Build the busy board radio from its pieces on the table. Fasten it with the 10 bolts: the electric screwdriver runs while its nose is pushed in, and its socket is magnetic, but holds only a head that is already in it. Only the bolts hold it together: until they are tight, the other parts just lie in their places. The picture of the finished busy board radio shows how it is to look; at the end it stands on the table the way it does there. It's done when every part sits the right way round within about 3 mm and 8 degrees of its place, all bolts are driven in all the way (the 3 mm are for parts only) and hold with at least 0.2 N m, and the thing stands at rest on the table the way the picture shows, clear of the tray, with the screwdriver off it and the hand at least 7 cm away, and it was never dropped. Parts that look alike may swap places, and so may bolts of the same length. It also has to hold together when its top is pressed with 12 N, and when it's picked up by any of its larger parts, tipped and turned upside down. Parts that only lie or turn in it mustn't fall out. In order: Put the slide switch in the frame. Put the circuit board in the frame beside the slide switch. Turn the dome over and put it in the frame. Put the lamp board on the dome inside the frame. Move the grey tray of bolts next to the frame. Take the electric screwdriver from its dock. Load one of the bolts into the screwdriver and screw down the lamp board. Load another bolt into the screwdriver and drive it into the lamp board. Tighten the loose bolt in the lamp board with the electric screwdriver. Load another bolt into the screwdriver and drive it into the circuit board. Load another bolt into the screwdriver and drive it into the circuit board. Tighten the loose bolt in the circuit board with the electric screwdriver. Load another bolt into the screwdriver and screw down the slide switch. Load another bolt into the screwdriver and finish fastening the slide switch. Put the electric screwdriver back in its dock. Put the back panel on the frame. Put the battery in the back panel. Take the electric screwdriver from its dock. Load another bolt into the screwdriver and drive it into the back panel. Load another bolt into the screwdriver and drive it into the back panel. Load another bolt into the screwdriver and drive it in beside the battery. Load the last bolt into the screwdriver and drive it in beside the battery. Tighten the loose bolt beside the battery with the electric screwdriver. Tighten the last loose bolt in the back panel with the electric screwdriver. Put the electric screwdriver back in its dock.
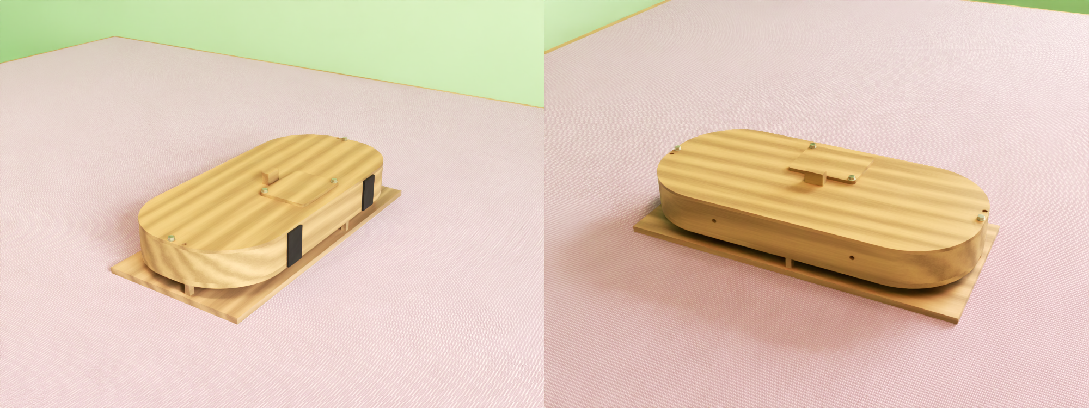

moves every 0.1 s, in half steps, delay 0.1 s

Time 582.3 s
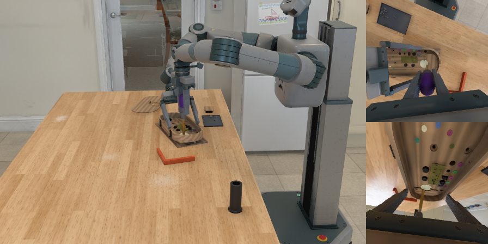C521 R502685717525570434593500536128e524600828 L501666709502600501552500415034e539581634

hold
hold
hold
hold
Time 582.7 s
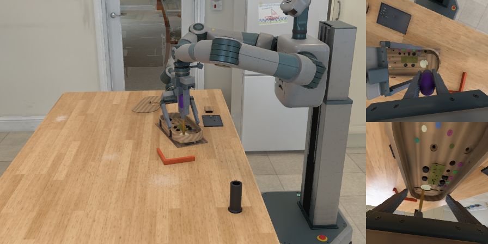C521 R502685717525570434593500536128e524599828 L501667709502600501552500415034e539582635

L502506501
hold
hold
hold
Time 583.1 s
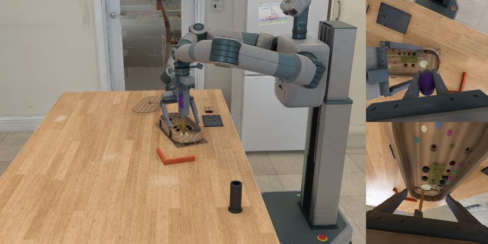C521 R502685717525570434593500536128e524600828 L501667709503600501552500415034e539582635

hold
L503506499
hold
hold
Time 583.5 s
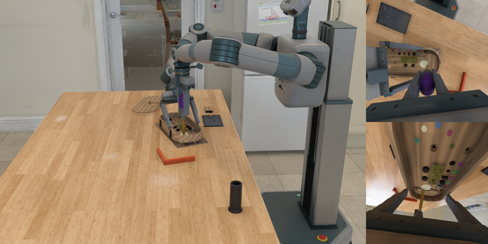C521 R502685717525570434593500536128e524600828 L501667709502600501552500415034e539582635

hold
hold
L502506501
hold
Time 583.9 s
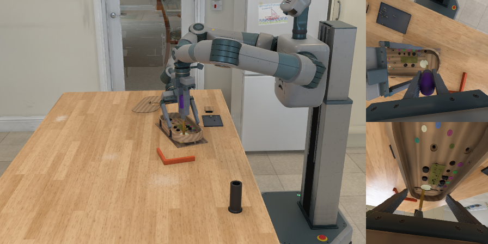C521 R502685717525570434593500536128e524600828 L501667709502600501552500415034e539582634

hold
L502506501
L503506499
L503506499
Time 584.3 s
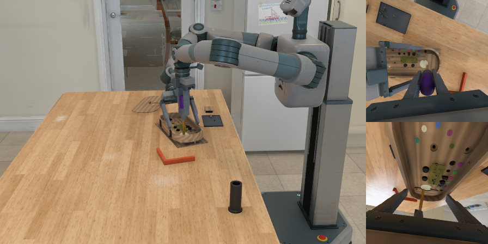C521 R502685717525570434593500536128e524600828 L501667709502600501552500415034e539582635

hold
L500506500
hold
L502506501
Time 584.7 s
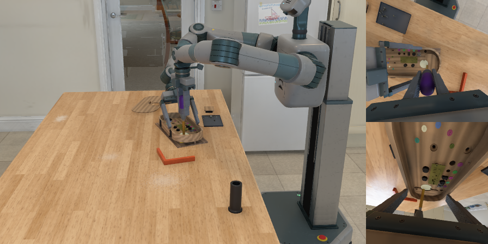C521 R502685717525570434593500536128e524600828 L501668709502600501552500415034e539582634

hold
L503500499
L503496499
L503496499
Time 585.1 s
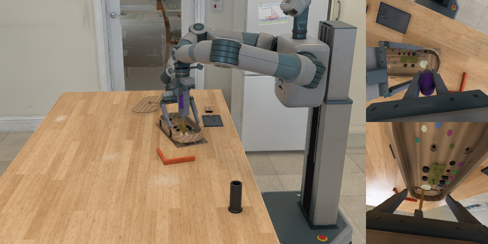C521 R502685717525570434593500536128e524600828 L501667709502600501552500415034e539582635

Le498498503
L501502498
L500506500
L500510500
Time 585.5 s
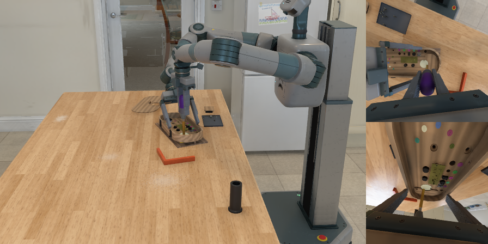C521 R502685717525570434593500536128e524599828 L501667709502600502552500415034e539581634

hold
hold
L501506498
hold
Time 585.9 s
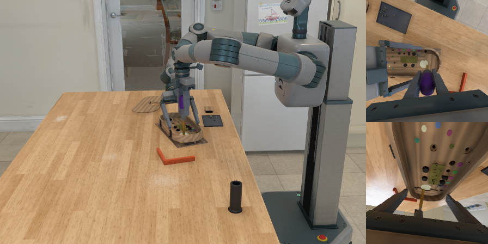C521 R502685717525570434593500536128e524599828 L501668709503600501552500415034e539582635

hold
L501502498
L501496498
L501492498
hold
